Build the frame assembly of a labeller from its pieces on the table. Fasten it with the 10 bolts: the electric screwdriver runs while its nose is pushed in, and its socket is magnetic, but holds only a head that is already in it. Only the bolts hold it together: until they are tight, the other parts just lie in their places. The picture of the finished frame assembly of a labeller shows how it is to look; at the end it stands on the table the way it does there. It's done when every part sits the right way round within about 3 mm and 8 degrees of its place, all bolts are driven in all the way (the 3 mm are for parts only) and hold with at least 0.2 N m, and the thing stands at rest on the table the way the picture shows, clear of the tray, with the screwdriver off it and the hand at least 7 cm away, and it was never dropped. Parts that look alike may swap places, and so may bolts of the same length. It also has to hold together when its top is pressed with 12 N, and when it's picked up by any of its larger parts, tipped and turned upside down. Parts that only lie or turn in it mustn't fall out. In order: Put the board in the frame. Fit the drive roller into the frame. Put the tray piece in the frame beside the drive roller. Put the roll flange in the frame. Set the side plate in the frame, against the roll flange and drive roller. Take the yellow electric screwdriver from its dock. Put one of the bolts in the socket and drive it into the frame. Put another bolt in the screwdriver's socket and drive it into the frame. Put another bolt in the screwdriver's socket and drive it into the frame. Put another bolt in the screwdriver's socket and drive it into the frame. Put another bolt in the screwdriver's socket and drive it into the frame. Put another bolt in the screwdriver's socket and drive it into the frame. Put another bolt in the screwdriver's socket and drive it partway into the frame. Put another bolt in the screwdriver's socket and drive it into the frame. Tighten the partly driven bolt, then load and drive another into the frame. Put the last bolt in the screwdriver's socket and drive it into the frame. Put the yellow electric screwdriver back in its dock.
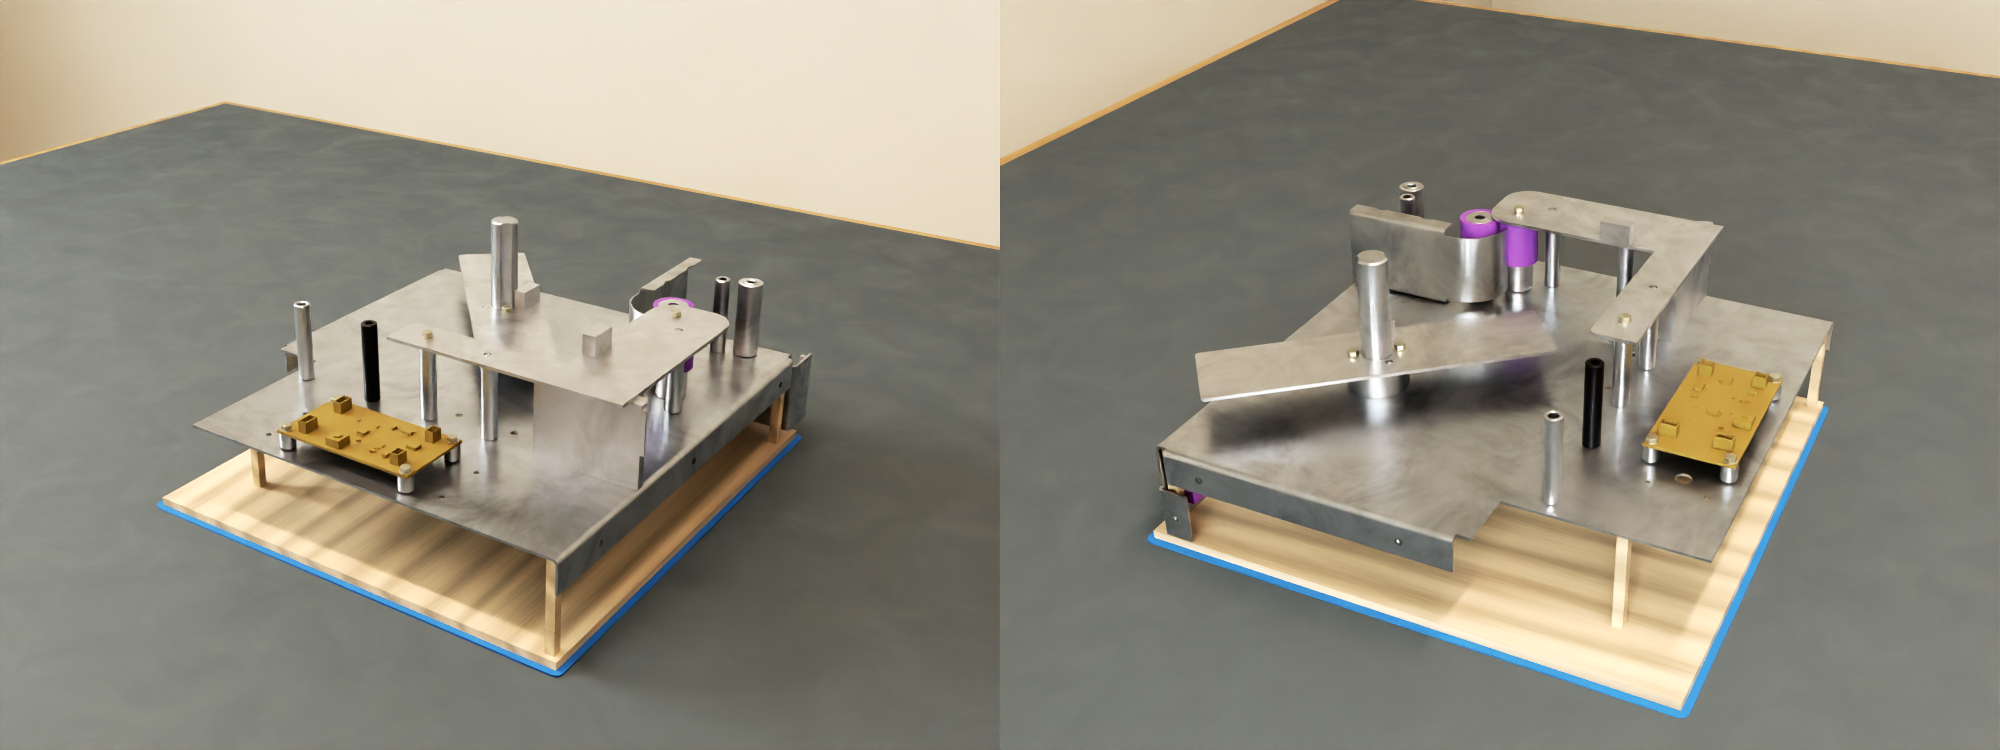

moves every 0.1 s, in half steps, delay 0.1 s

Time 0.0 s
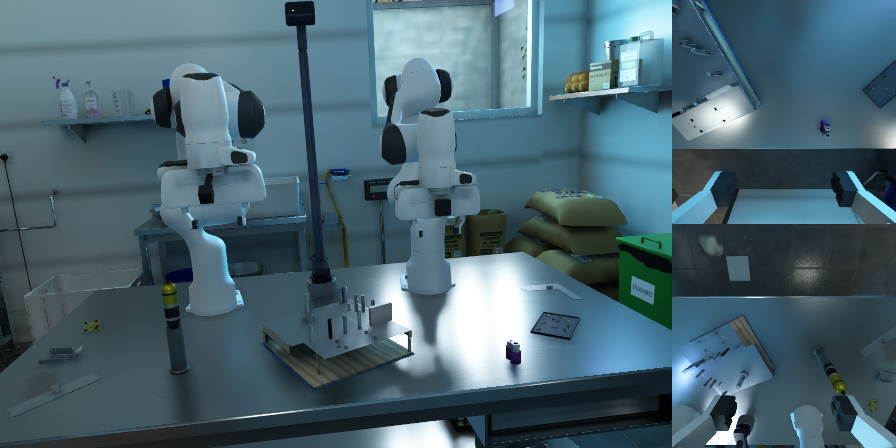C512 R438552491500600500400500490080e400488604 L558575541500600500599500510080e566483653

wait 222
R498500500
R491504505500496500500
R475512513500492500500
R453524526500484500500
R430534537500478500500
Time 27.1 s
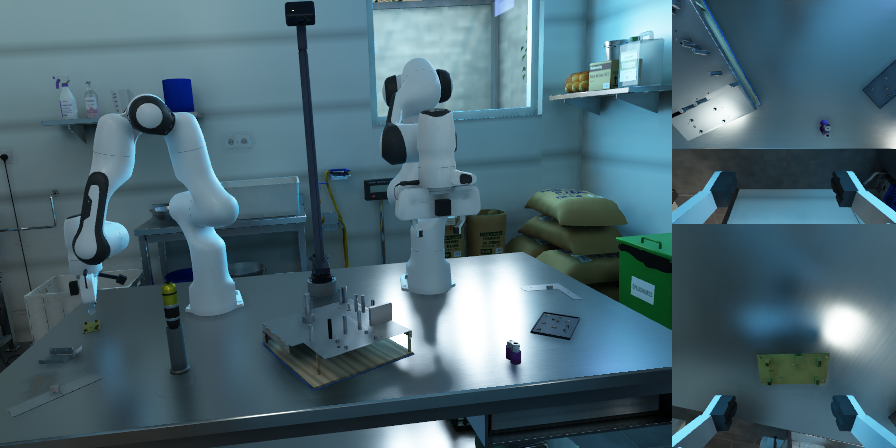C512 R304634609499600500541500409080e365489613 L558575541500600500599500510080e566483653

hold
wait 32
R502506498500498500500
R503512494
R507528493500498498500
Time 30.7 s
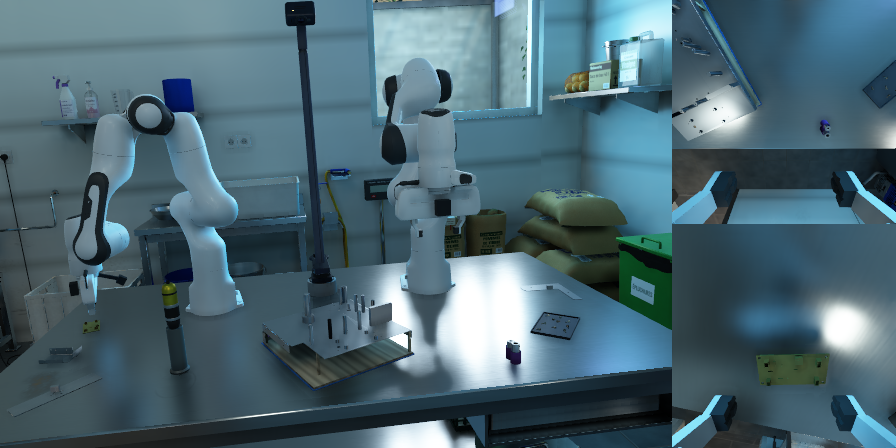C512 R304635609499600500542500409080e365489613 L558575541500600500599500510080e566483653

R509540491500496498500
R509546493
R505542493498498500500
R502532498
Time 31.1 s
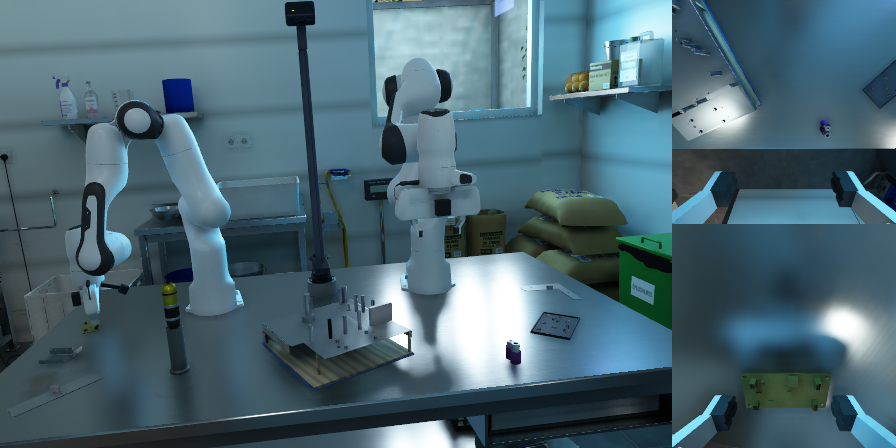C512 R305643607500600501544501410080e356493612 L558575541500600500599500510080e566483653

R500520498
R498508500e485506512
R500504502
hold
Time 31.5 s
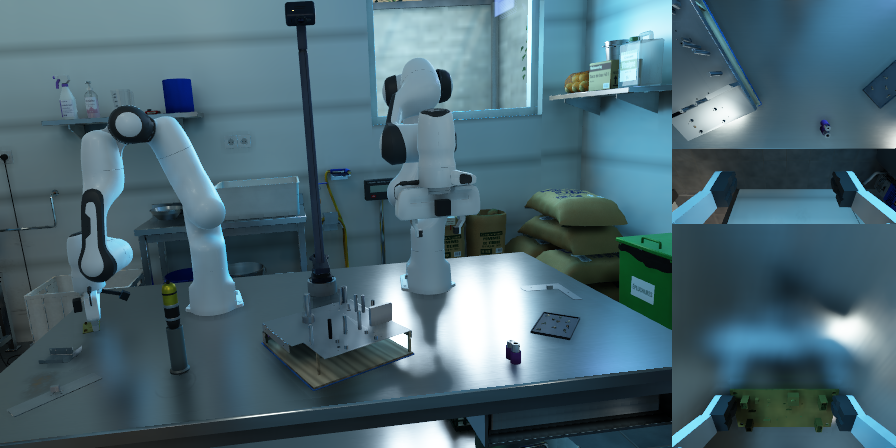C512 R305647607500600500544500410080e350496614 L558575541500600500599500510080e566483653

hold
hold
R500500500500500500460
R500500500500500500460
R500500500500500500460
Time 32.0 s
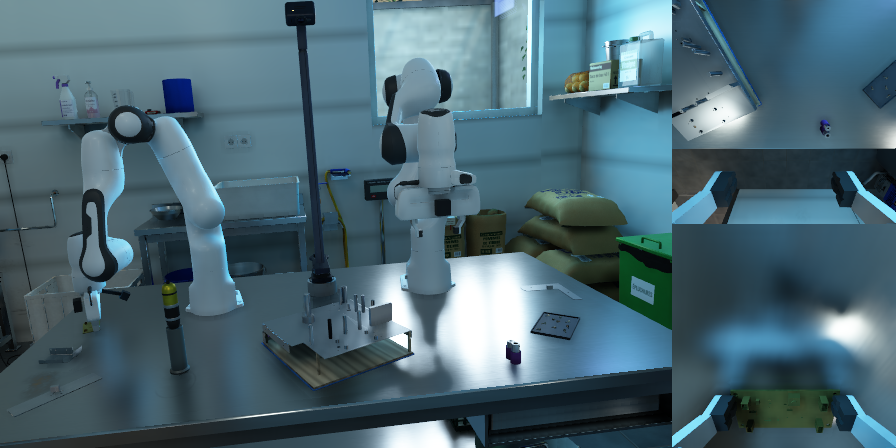C512 R305647607500600500544500410080e350496614 L558575541500600500599500510080e566483653

R500500500500500500460
R500500500500500500490
R500500500500500500490
R500500500500500500490
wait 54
L500500500500500500460
R500494500 L506506497500500500460
R500486500 L511514493500500500460
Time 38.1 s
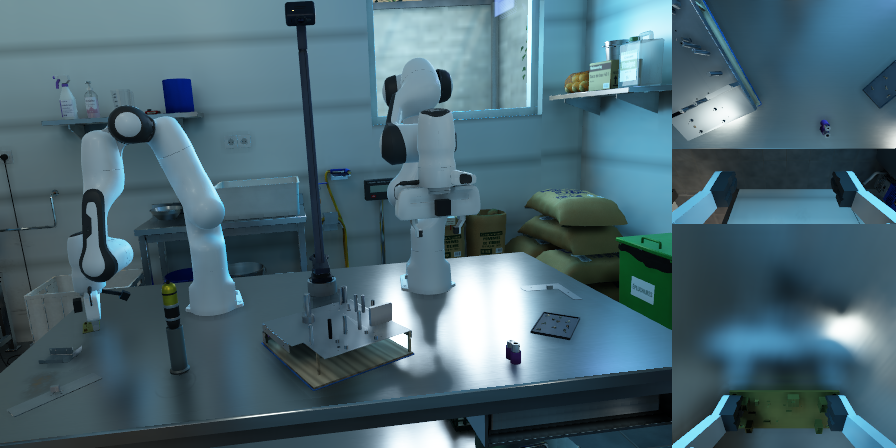C512 R305647607500600500544500410067e349496614 L558575541500600500599500510080e566483653

R502470498 L524534485500500500472
R505452493 L537552475500498500500
R513438478500504500500 L552568467
R528434462500508500500 L560572460
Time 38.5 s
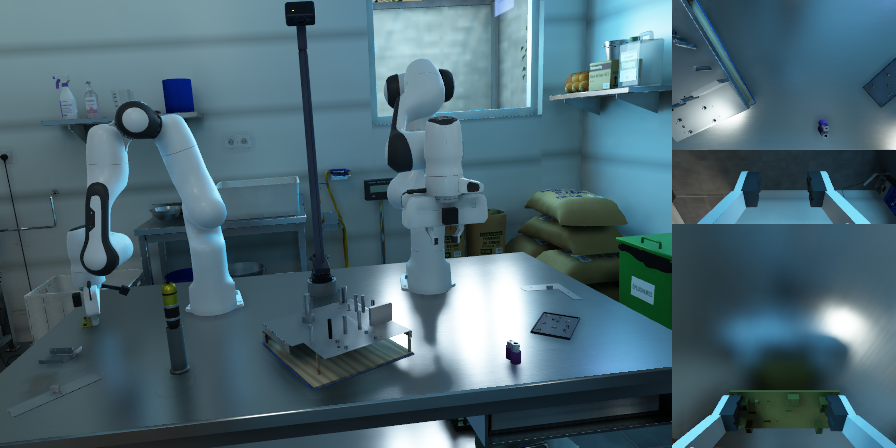C512 R306641607499600500544500410067e357492616 L563581537500600500599500511038e567483647

R539436443500512500500 L566578460
R547438426500514500500 L564580460498498500500
R553438419500514498500 L564582462
R551438423498514498500 L562582460498498498500
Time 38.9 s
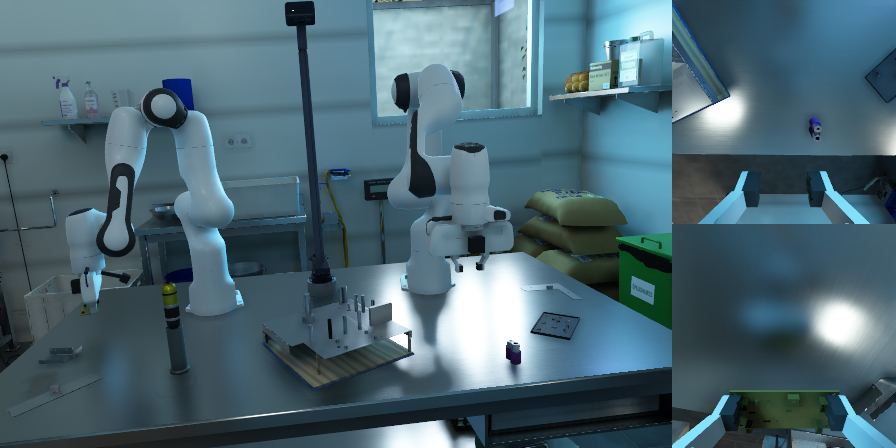C512 R313627595499600500536500407067e373485624 L576597529499600501599501512038e572485630

R551436423498514498500e571490538 L566582460
R552434417500514498500 L565580458498498500500
R556434417500516498500 L556574463
R561436422498516498500 L543566473498498498500
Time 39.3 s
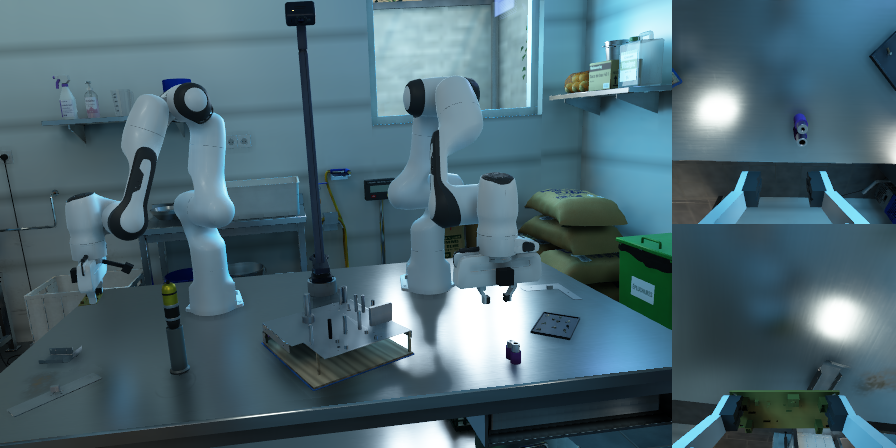C512 R325614578499600500525500403067e388482632 L590614521499600501599501513038e578492613

R561440424498514498500 L526548483
R557440423500514498500 L513528494
R555438421500514498500 L504510500
R553436419500516498500
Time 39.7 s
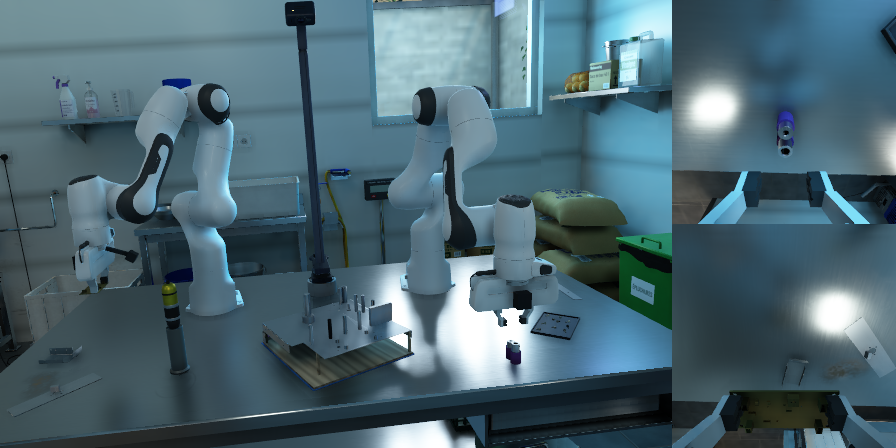C512 R337601562499600499513499401067e397483638 L596625517500600500599500514038e581498604

R561444420500516498500e518502496
R571452421500516498500
R584464429498516498500
R593478440498518498500
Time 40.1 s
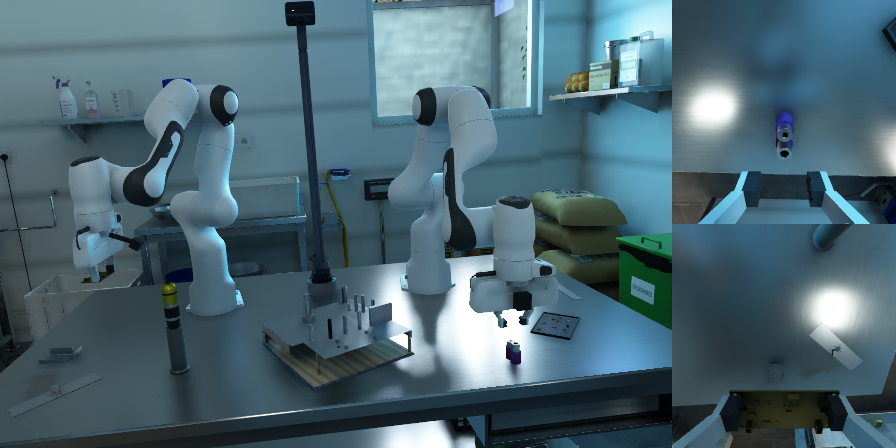C512 R350589546499600500501500400067e401483639 L596626517500600500599500514038e581498604

R601490449500520498500 L500500498
R601498451500522498500
R603502451500522498500
R605504449500520500500
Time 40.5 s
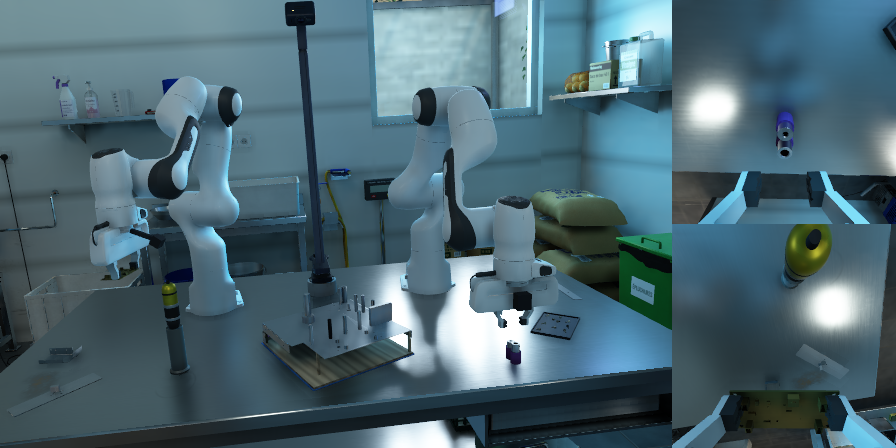C512 R370586534500600499485499401067e402483637 L596626517500600500599500514038e581498604

R605504451500520500500
R605502455498522498500
R606500457498522498500e504500467
R607500455500520498500
